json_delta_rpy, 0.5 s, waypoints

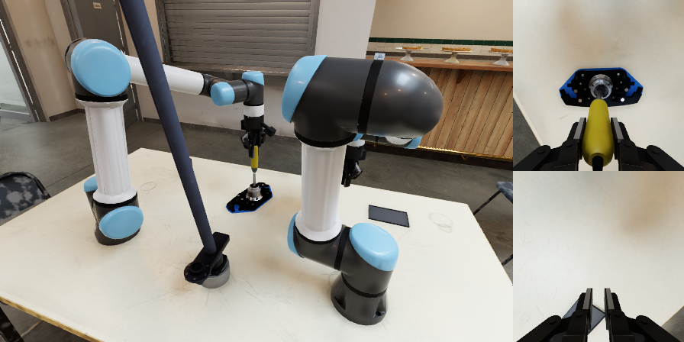R 431 -340 171, 0 0 -100, 80 60 0, 14. L 430 22 232, 0 -2 -100, -94 34 -1, 29. Camera -506 -309 682, 83 28 -48, 33 -94 1

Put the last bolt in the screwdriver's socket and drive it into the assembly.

{"right": {"position": {"x": -0.1, "y": 0.0, "z": 0.0}}, "left": {"position": {"x": 0.0, "y": 0.0, "z": -5.1}, "rotation": {"roll": -0.1, "pitch": -0.2, "yaw": 0.0}, "grip": 0.23}}
